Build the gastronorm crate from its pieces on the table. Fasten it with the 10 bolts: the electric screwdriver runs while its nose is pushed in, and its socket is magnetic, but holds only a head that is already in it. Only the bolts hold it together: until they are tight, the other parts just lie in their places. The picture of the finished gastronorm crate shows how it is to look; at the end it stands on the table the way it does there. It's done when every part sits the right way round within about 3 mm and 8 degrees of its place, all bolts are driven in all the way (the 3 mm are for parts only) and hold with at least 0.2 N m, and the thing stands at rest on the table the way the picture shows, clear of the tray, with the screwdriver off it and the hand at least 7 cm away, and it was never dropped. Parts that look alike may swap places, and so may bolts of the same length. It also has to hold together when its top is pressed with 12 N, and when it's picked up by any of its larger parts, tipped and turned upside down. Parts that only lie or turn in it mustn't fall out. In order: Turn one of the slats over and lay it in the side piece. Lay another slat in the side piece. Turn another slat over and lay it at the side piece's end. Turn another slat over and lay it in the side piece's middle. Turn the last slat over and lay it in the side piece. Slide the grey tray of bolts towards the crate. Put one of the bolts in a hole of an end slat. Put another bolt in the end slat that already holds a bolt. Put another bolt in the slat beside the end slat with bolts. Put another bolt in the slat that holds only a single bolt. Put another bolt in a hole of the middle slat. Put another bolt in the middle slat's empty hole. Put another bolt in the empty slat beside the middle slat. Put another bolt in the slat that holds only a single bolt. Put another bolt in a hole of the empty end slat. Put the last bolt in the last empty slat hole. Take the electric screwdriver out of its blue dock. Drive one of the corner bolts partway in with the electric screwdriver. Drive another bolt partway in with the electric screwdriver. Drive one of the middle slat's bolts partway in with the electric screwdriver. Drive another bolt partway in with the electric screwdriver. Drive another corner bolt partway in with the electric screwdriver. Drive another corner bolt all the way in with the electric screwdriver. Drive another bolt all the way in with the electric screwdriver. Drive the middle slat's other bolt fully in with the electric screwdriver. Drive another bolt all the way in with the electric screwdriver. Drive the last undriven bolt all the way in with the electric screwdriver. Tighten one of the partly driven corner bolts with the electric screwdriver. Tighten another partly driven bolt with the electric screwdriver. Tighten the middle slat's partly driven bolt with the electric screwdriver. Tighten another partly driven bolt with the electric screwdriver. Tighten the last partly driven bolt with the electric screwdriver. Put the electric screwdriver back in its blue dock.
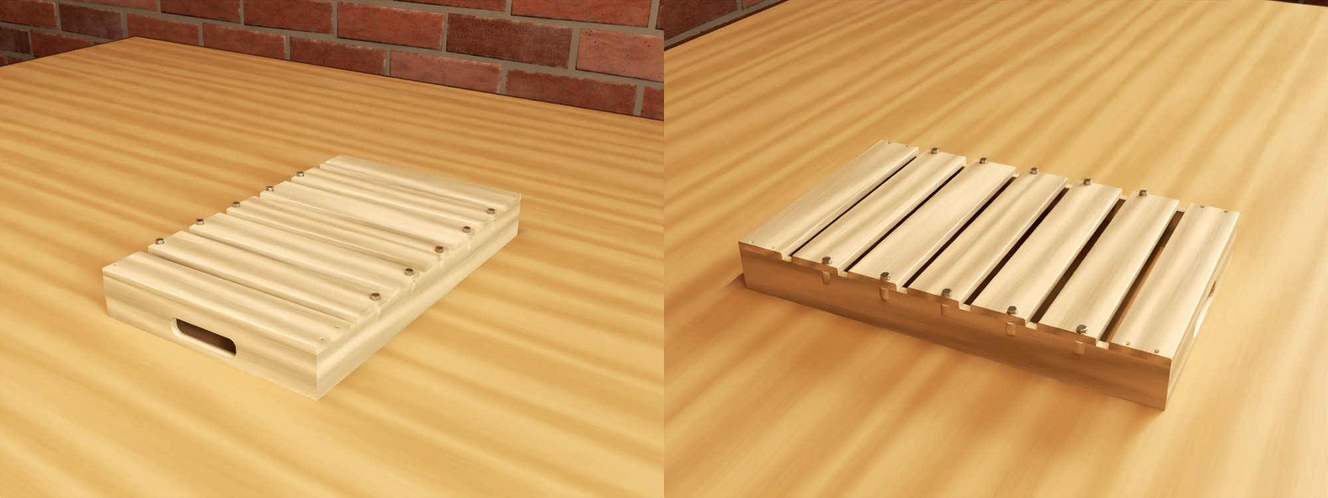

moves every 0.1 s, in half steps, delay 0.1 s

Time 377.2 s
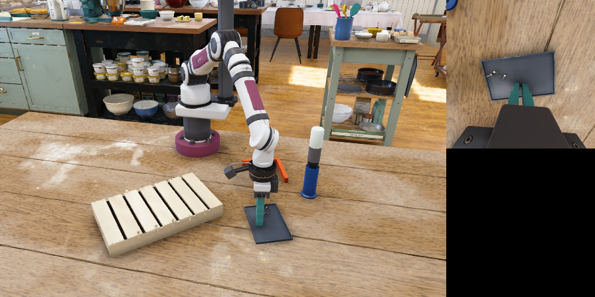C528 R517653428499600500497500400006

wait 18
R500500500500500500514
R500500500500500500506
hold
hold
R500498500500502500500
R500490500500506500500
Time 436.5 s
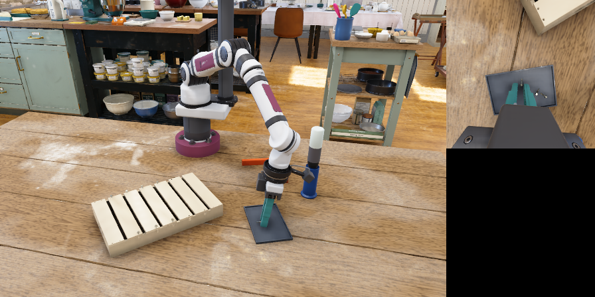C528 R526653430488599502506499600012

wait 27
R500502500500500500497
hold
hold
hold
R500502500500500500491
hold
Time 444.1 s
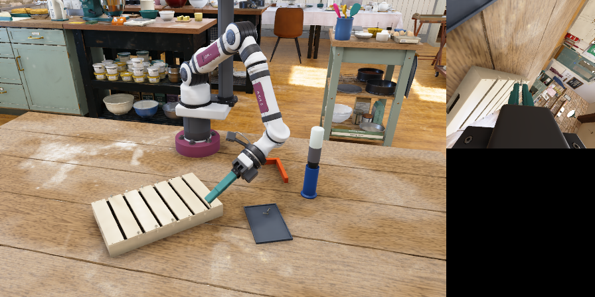C528 R481629426427550454500432427006

R471502497538462545500
R470504499538462545500
R473504498538464545500
R475504497540464546500
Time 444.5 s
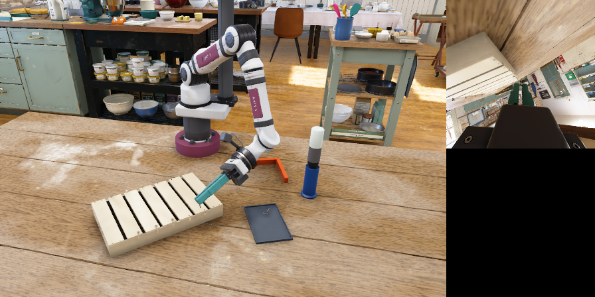C528 R475628424426540446540461417006

R477506498537466543500
R481510499531472536500
R487514499522482526500
R496520500512490513500
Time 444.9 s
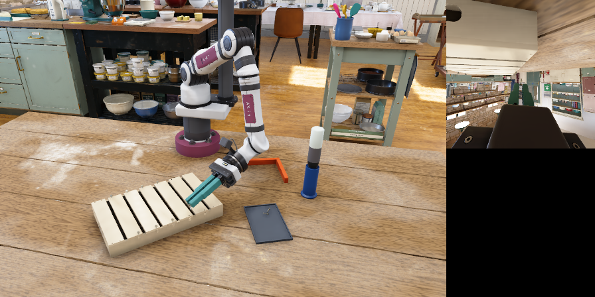C528 R472630422429534438565498424006

R498520499505496504500
R500516500502500501500
R500508500
hold
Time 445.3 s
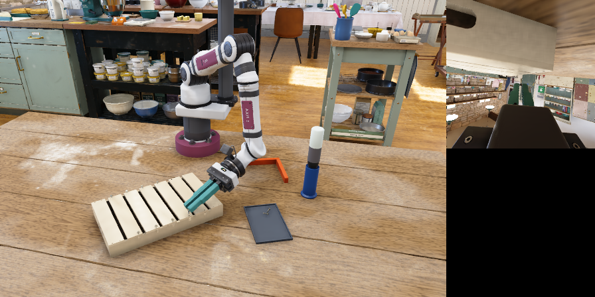C528 R471634422430533437568507427006

hold
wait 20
R499502502
R499508502
R501510503
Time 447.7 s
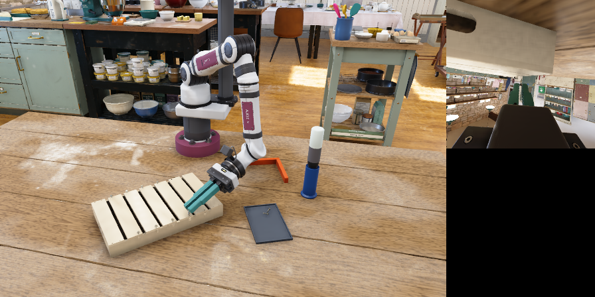C528 R471634422430533437568507427006

R501510503
R502506501
R500504500502500501500
hold
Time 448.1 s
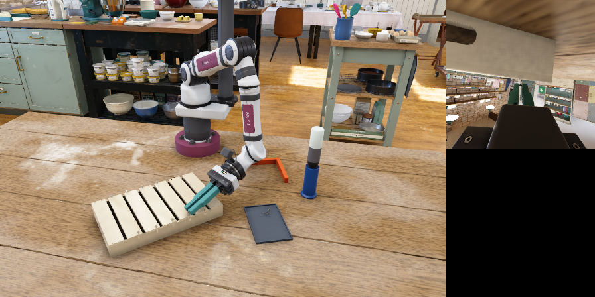C528 R471636422429533437568507427006

hold
hold
hold
hold
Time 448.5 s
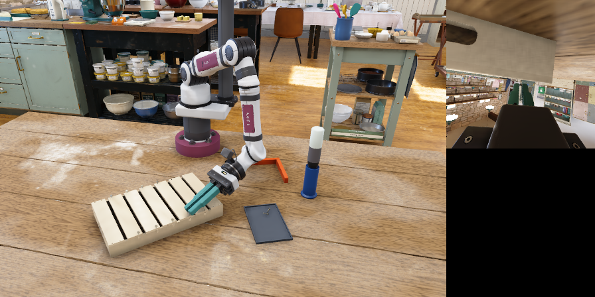C528 R471636422429533438568507427006

hold
hold
R500502500
R500506500
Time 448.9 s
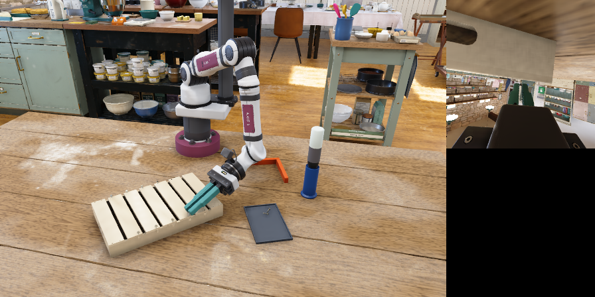C528 R471636422429533438568507427006

R501508498
R498508499
hold
hold
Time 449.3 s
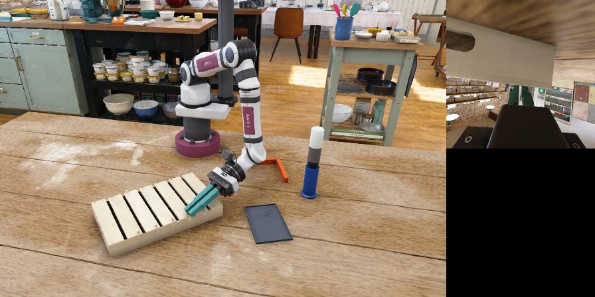C528 R471637422429533437568507427006

hold
hold
hold
R500502500
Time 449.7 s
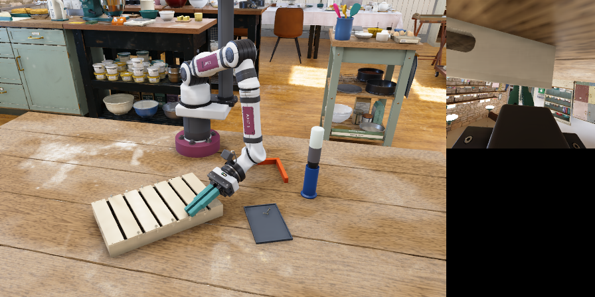C528 R471637422429533437568507427006

R499502502
hold
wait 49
R497502501501500498514
R497502501501500498506
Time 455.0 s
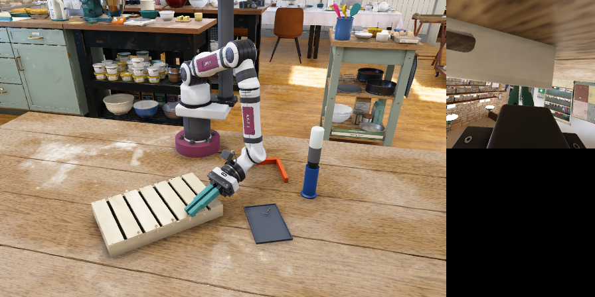C528 R471637422429533437568507427006

hold
hold
R501498498
R504488500498504499500
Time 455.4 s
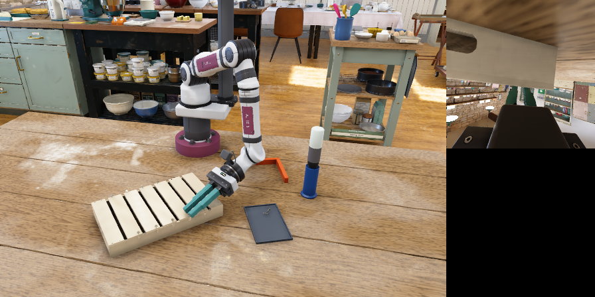C528 R471638422430534437568507427012

R506478502495508496500
R513476505487524484500
R522482509478540474500
R533486509472550467500
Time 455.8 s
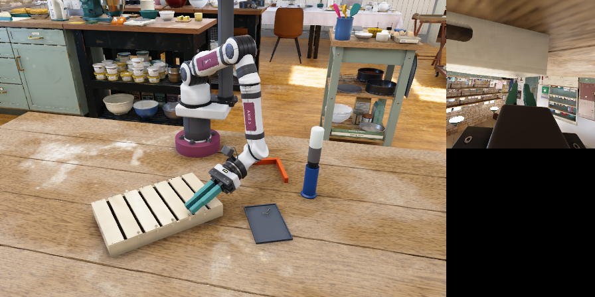C528 R472634423427534441563500422012

R539490511470554467503
R542492514469556464500
R545494518469556464500
R549496517469554464500
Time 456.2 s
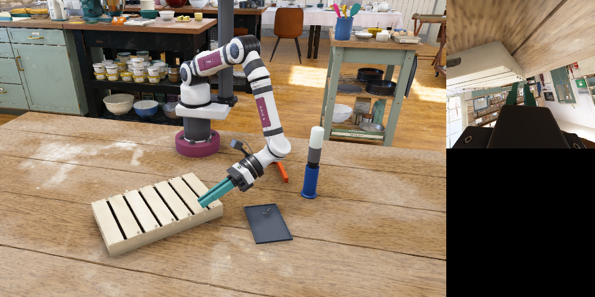C528 R479632427418543463526471408012

R551498518469554464495
R551502518469556464500
R552504516469556464500
R552506516469554464500
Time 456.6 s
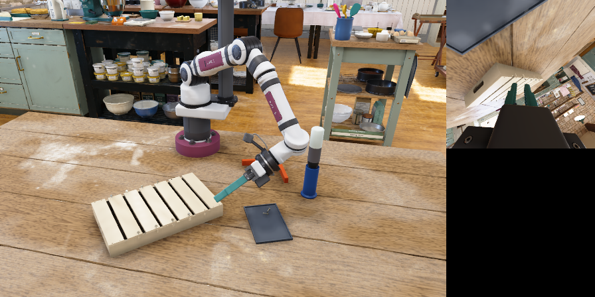C528 R489632432420558484480450416013

R553506519469554464500
R553508519469556464500
R555510519469556464500
R554512517470556462500
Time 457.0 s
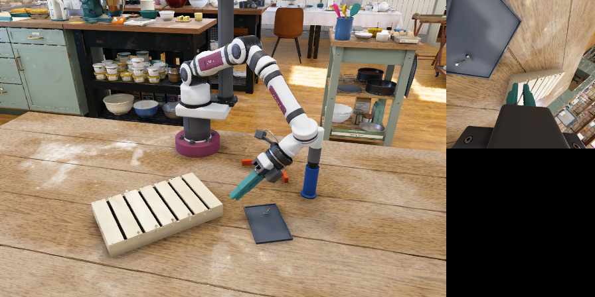C528 R500634438433575498439444444010

R552512516470554462500
R550514515469554464500
R550516515469554464500
R547518516470554462500
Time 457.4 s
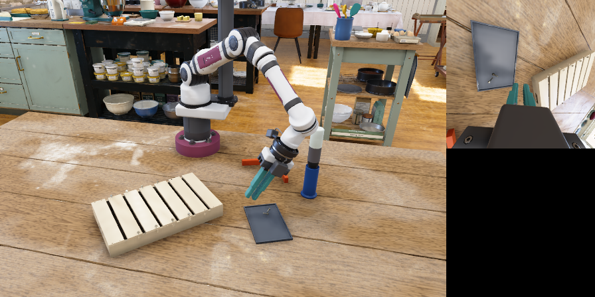C528 R513638442454589502412455486010

R544520515470554462500
R539522515471552465500
R533526515473550466500
R525530512477542472500
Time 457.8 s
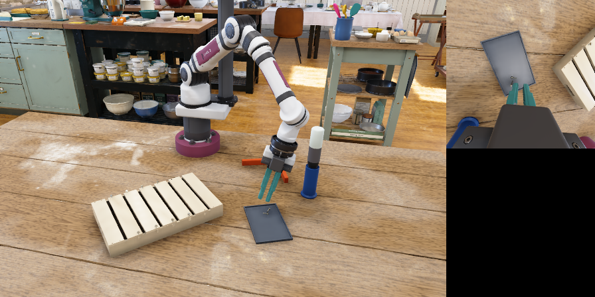C528 R524644446477597494407480529010

R520532508483530478500
R511532504492516488500
R504528501
R500520500
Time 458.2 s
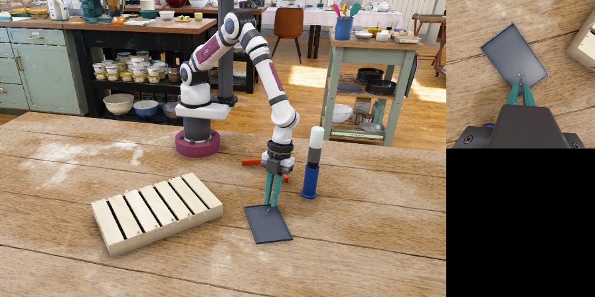C528 R529650447489598486414498551010

R500514500
hold
hold
R498502499
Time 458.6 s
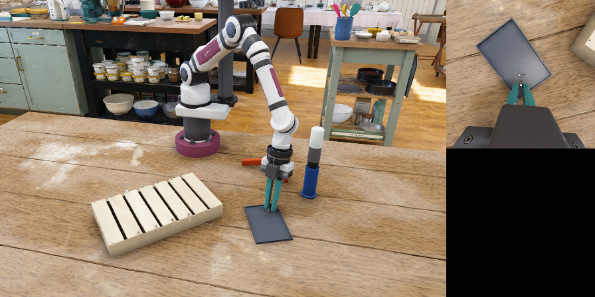C528 R529653447490598486414499552010

hold
hold
R500502500
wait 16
R500502500500500500503
R500502500500500500503
R500502500500500500490
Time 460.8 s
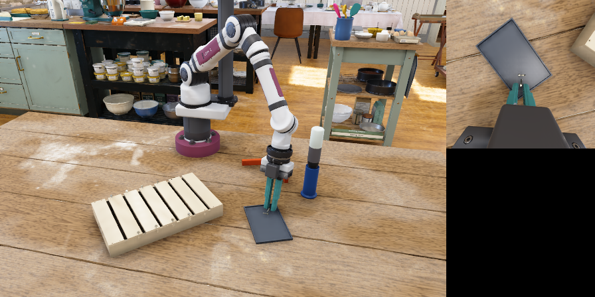C528 R529653447490598486414499552010

hold
hold
hold
hold
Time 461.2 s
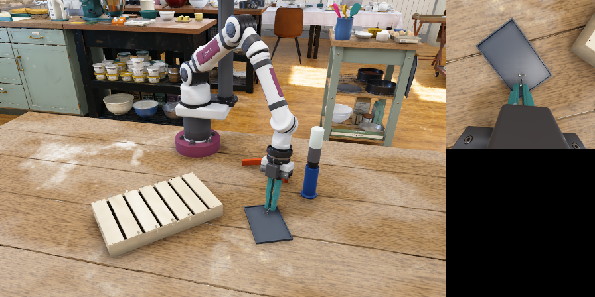C528 R529653447490598486414499552006

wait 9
R497492501
R497476501501500498500
R485460505507502492500
R468450511519504484500
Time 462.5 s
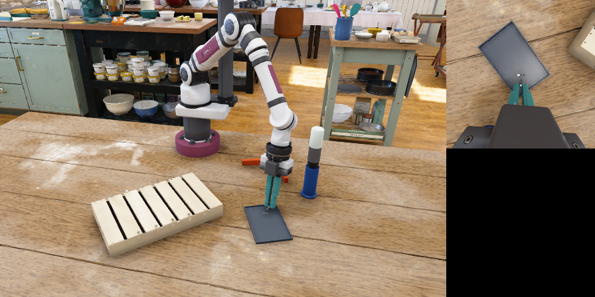C528 R529650447491599486414500552006

R447448520528508477500
R434450526532508474500
R422458529534508473500
R415466529535508471500
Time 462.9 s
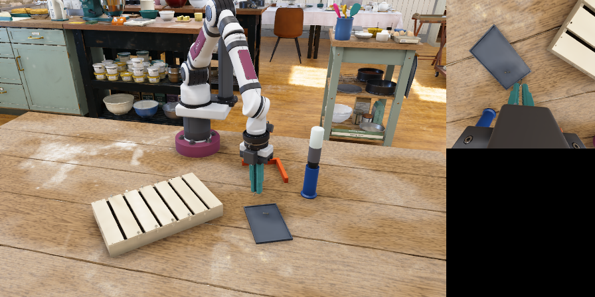C528 R518639452508600504417505556006

R413472530535508471500
R410474531535508471500
R404478535535508471500
R401482538535508471500
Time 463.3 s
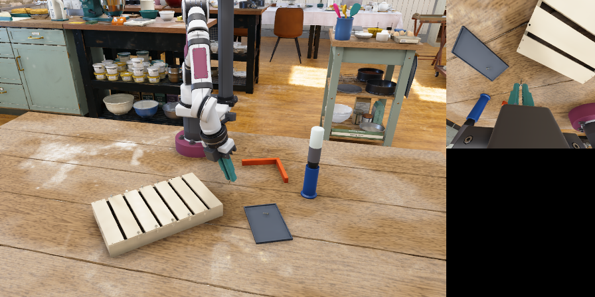C528 R501632458531592526422509563006

R398488540535506471500
R399492538535506471500
R402496537538508470500
R404500535538508470500
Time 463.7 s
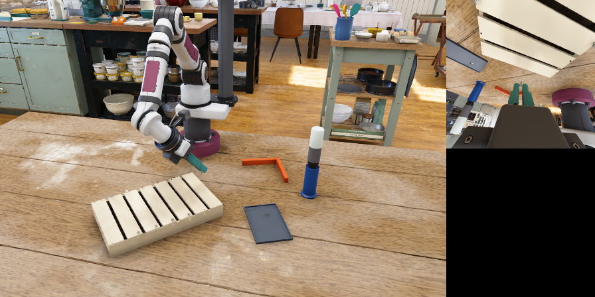C528 R481628466552574543428510569006

R410506533538506470500
R417516532538506470500
R434524526532506474500
R456528519523506479500
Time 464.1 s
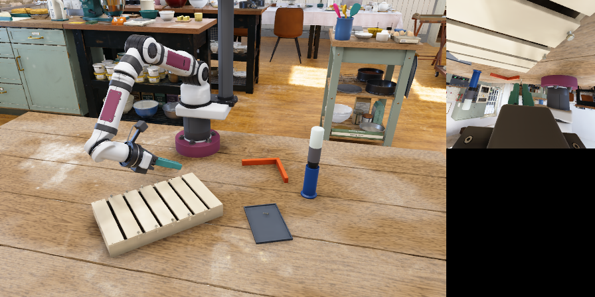C528 R463628472568548555434507575006

R477528510513504488500
R491526505
R499520502
R500514500
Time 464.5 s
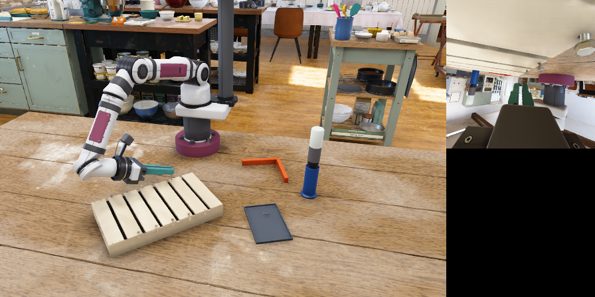C528 R458633473573538557437506577006

hold
R500504500
hold
R500500500
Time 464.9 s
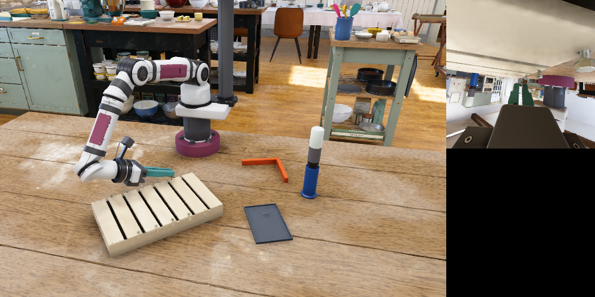C528 R458635473573538557437506577006

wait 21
R500502500
R499506497
R499508497
R500510500
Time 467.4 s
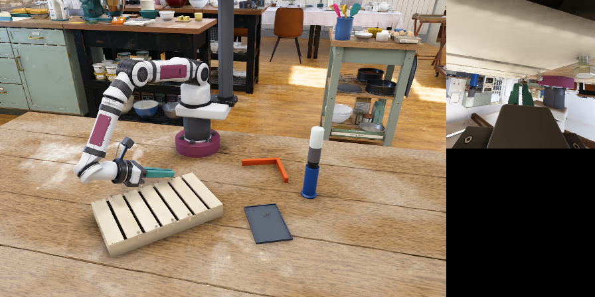C528 R458635473573538557437506577006

hold
R500504500
hold
hold
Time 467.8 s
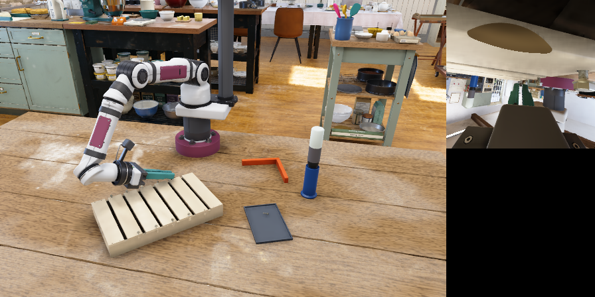C528 R458637473573538557437506577006

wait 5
R500504500
R500506500
R500508500
R498506499
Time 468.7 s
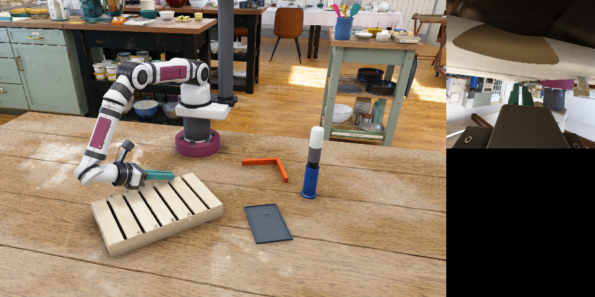C528 R458637473573538557437506577006

hold
R498502499
R499502497
R501502498
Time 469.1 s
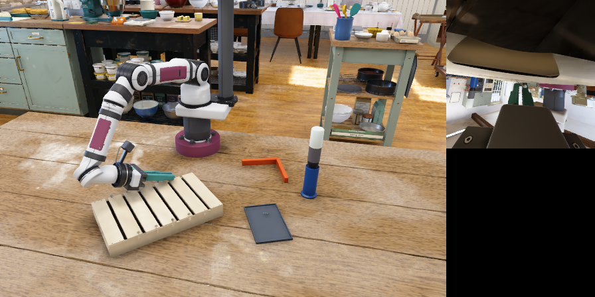C528 R458638473573538557437506577006

R503502499
hold
R502502501
R499502502
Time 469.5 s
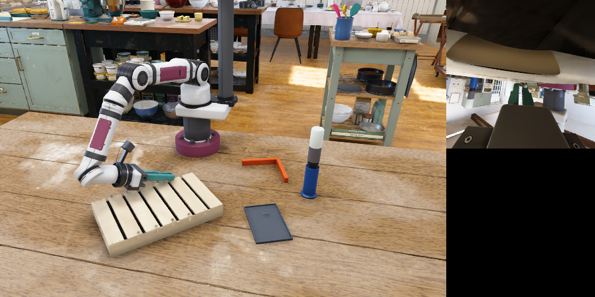C528 R458638473573538557436505577006

hold
R500502500
hold
hold
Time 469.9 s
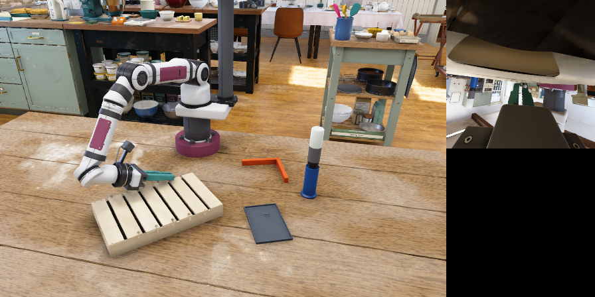C528 R458638473573538557437506577006

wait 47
R500502500500498500514
R500502500500498500506
hold
hold
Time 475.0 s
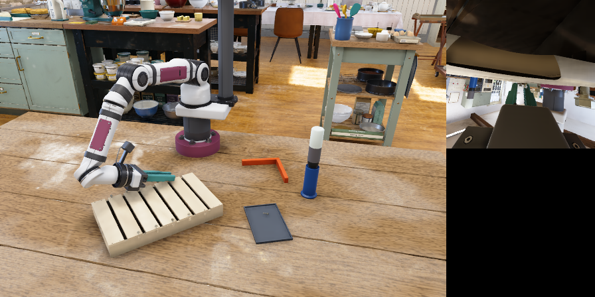C528 R458638473572538558436506577020

hold
hold
hold
R500488500499502502500
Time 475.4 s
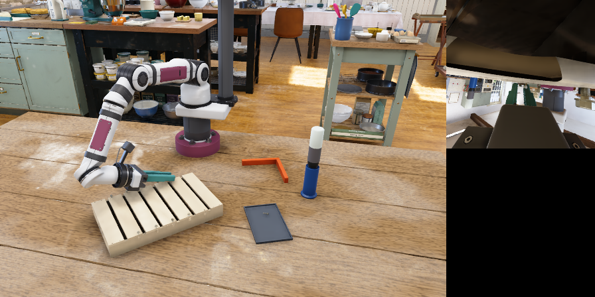C528 R458638473572538558436506577012

R505476498499504504500
R521468491498512516500
R539470483498522532500
R559476471497530540500
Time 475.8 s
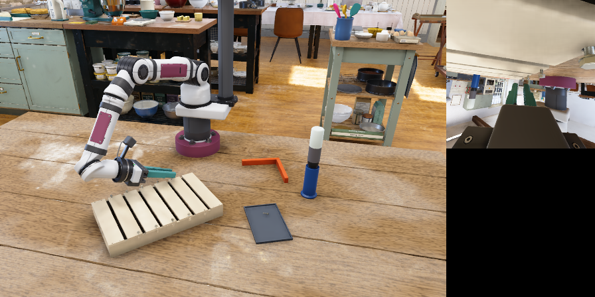C528 R460634472572542555439503579012

R572484464496534543500
R580490461495534545500
R582492461495534545500
R584496460496534543500
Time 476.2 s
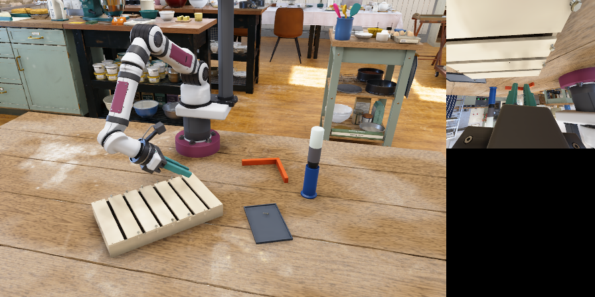C528 R475631465566565538459489590012

R585498458495532541500
R585502458495530539500
R586504461495530539500
R585510465494530536500
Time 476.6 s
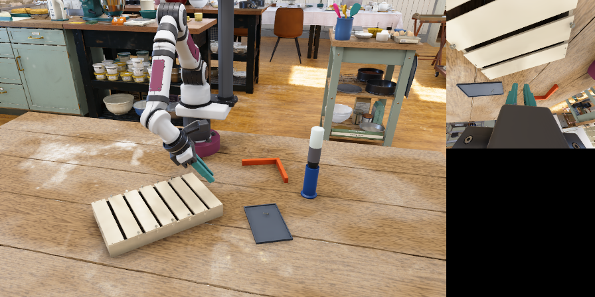C528 R493632456550583524484482597012

R583514464494530536500
R579516464493528534500
R574514465493526534500
R571518466495528535500
